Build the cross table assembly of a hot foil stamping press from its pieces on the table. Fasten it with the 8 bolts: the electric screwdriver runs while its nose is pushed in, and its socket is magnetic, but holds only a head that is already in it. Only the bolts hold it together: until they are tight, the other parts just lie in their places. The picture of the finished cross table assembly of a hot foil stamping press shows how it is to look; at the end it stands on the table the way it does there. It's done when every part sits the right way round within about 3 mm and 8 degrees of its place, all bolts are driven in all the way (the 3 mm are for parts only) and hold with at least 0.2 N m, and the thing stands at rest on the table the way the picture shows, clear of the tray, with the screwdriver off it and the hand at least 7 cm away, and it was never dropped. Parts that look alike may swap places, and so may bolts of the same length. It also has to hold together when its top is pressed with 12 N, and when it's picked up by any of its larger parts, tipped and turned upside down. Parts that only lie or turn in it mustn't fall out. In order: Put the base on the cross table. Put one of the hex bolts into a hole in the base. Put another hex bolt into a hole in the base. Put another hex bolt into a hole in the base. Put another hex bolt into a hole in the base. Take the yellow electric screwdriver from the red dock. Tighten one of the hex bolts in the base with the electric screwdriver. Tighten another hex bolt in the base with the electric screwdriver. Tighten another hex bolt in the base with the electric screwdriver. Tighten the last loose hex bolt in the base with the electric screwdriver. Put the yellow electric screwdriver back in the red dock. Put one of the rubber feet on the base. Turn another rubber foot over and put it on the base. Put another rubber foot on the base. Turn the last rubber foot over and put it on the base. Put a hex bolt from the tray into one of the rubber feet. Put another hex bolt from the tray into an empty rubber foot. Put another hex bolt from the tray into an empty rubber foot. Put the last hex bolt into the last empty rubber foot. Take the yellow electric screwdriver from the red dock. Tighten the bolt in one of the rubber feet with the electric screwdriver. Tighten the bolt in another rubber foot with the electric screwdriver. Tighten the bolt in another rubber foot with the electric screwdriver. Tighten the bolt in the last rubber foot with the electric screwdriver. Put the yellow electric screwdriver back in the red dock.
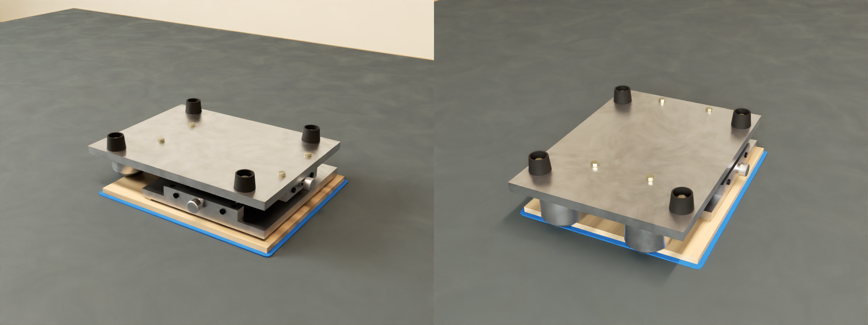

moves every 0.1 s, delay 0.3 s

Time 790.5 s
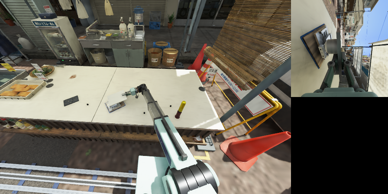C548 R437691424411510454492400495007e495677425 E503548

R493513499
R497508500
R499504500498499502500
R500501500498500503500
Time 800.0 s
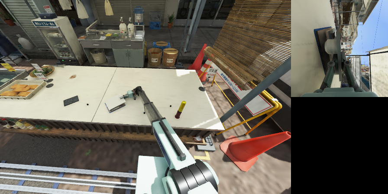C548 R433703426416503446498400497007e487692434 E503548

hold
hold
hold
hold
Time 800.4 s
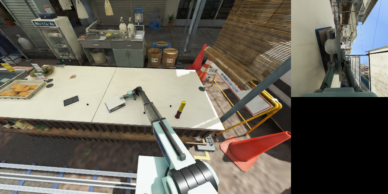C548 R433703426416503446498400497007e487693434 E503548

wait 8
R500498499
R500497499
hold
R499497499499498500500
R499499500
R499500500
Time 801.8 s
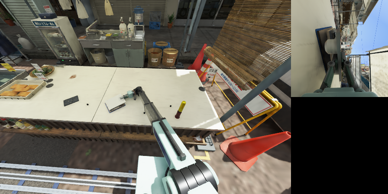C548 R433703426416504446497400497007e487692433 E503548

R499502500
hold
hold
R500501499500499500500
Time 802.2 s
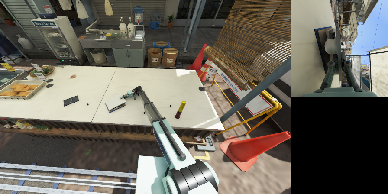C548 R433703426416504446497400498007e487692434 E503548

hold
hold
hold
hold
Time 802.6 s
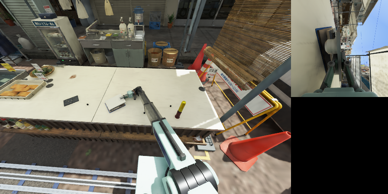C548 R433703426416503446498400498007e486693434 E503548

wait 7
R500498499
R500497499
R499497499500498500500
R499498499
R499499499
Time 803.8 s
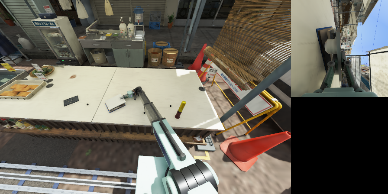C548 R433703426416504446497400497007e487693434 E503548

R500501499
hold
R500500498
hold
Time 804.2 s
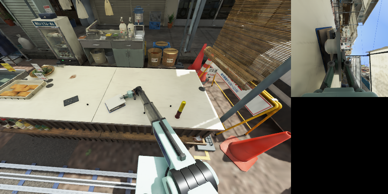C548 R433703426416503445498400497007e486693434 E503548

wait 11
R500498499
hold
R500498499500497500500
R500499499
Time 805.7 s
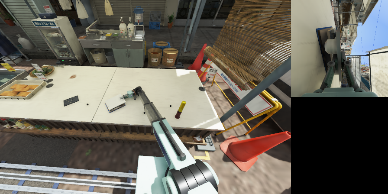C548 R433703426416503445498400497007e486693434 E503548

R500500499
hold
hold
hold
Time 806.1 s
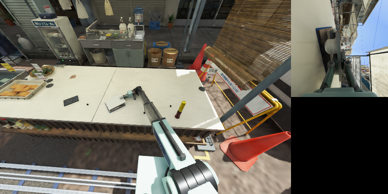C548 R433703426417504445498400497007e486693435 E503548

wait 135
R500500498500498499514
hold
R500500499500498499503
hold
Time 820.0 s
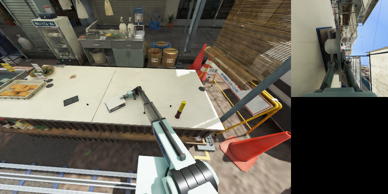C548 R433704426417504445497400497008e486693435 E503548

R500501501
hold
hold
R500499500500500500503
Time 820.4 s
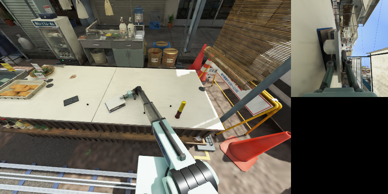C548 R433704426418504443497400497012e486693435 E503548

R500499500500500500506
hold
hold
hold
R500500500500500500503
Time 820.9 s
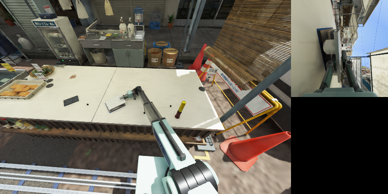C548 R433704426418504443497400497018e485693435 E503548

hold
R500500500500500500504
hold
R500500500500500500504
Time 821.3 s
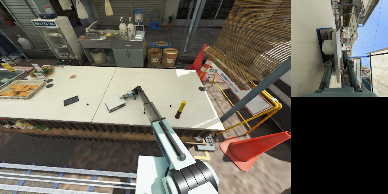C548 R432704426418504443497400497025e485693436 E503548

hold
hold
hold
hold
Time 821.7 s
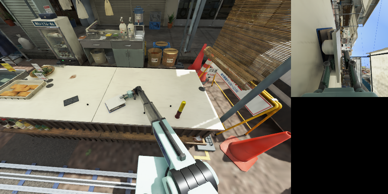C548 R432704426418504443497400497027e485693436 E503548

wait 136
R503500501
R506500504
R514500509
R521500515
R526498519501503500500
R528496520502506500500
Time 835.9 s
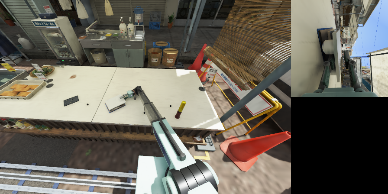C548 R434704427418504443497400497027e487693436 E503548

R525492516505514500500
R520488511508523500507
R516486505510532499500
R515484500511538499500
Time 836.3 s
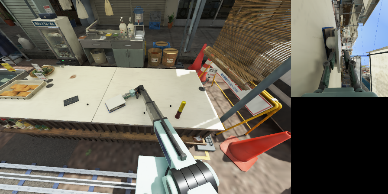C548 R441703432416505446497400496027e496691439 E503548

R516485497511541497500
R517485495511543496500
R519486494511544494500
R522487493510545493500
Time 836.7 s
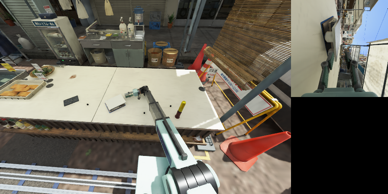C548 R447699434403509477493401487035e507684420 E503548

R524488491509544491500
R526488490508544489500
R528489489507544487500
R529489488506544485500
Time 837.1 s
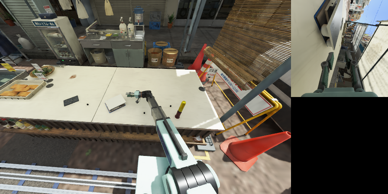C548 R452694432404515524480404482034e511676392 E503548

R531490487504543483500
R531491486502543482500
R531491486501541482500
R530492486499538483500
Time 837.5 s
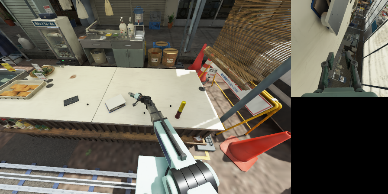C548 R461691429428523566460409489034e507668366 E503548

R529493486497536483500
R529494486494536482500
R530495485491538481500
R531495484489539480500
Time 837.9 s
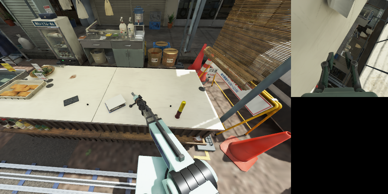C548 R470688424468532589443418509034e497661352 E503548

R532496483487539481500
R531497482484539481500
R530498482482539482500
R528499483480538483500
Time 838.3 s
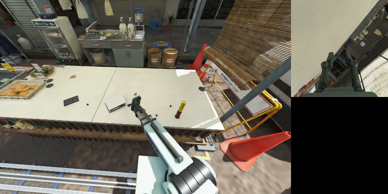C548 R481686419517544588438435544034e484654349 E503548

R526500483478537484500
R524502483477537485500
R522504484475536485500
R519507486475535486500
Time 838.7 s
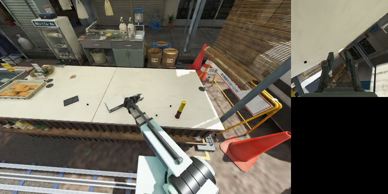C548 R490685414558552563453458578034e471651358 E503548

R515508488475532488500
R509508492479526491500
R505507495484519493500
hold
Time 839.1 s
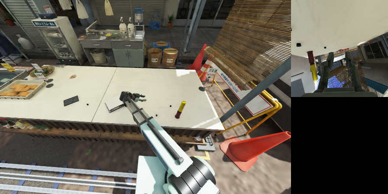C548 R496686410580553528478482596034e464652376 E503548

hold
R500500499498502499500
hold
R500500500
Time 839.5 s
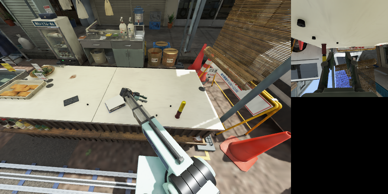C548 R498688408587549503497500600034e462656386 E503548

hold
hold
B500501500
B500504500
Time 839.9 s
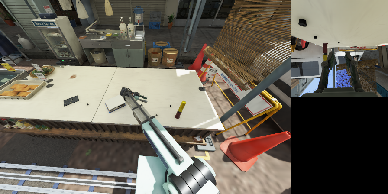C548 R498688408587549501498501600034e462656387 E503548

B501510500
B501516500
B500522500
B499527500
B500532500
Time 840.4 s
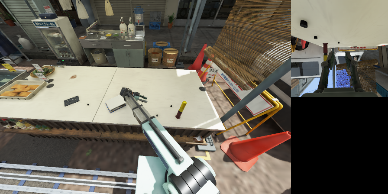C548 R496687410587549502497501600034e460654388 E503548

B501537500
B500542500
B500547500
B500552500
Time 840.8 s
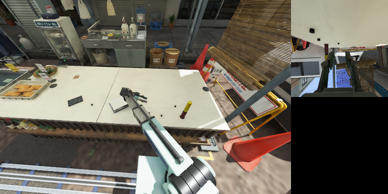C548 R495690411587549501498501600034e460657389 E503548

B500556500
B500560500
B500563501
B500566501
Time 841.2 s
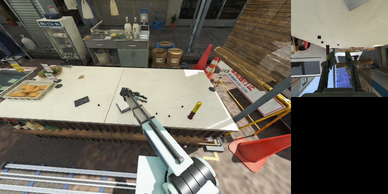C548 R494692407587549502498501600034e460659385 E503548

B501569500
B501572500
B500574500
B500575500
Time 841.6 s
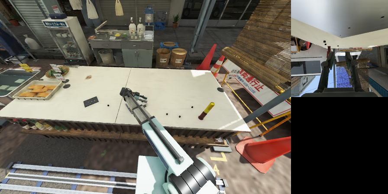C548 R492690410587549502497501600034e459657388 E503548

B500576500
B500577500
B501578500
B501578500
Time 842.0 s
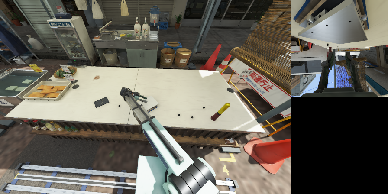C548 R493688410587549502497501600034e457655388 E503548

B500578501
B500577501
B501575500
B501573500
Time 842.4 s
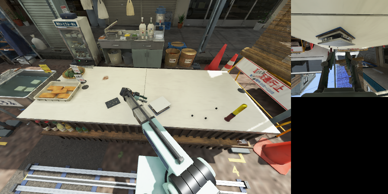C548 R486688409587549501499501600034e453656388 E503548

R500500500 B500571500
B500569500
B500566500
B500563500
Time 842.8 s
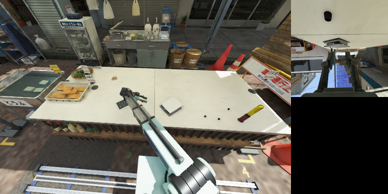C549 R488695403587549502497501600034e456663381 E503548

B501559500
B501555500
B500551500
B500547500
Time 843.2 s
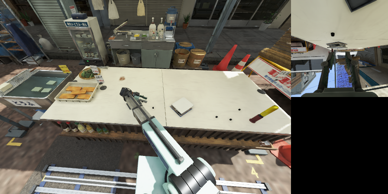C548 R495693411587549501498501600034e459660389 E503548

B500542501
B500537501
B500532500
B501526500
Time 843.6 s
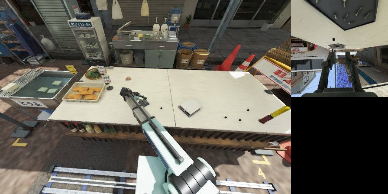C548 R495690408587549501498501600034e458657386 E503548

B501521500
B500515500
B499510500
hold
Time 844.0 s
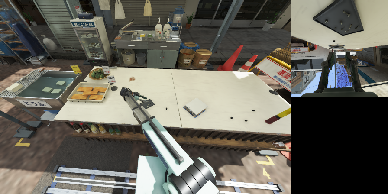C548 R498688410587549501499501600034e461655388 E503548

hold
hold
hold
hold
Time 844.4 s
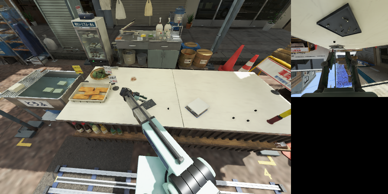C549 R501691407587549501499501600034e464658386 E503548

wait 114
R500505501500498500500
R501511502500496500500
R501522503500493500500
R502530504500491500500
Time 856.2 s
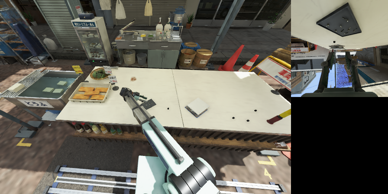C549 R500691407587549501499501600034e464658385 E503548

R501533503500491500500
R501531503500493500500
R500523502500495500500
R500515501
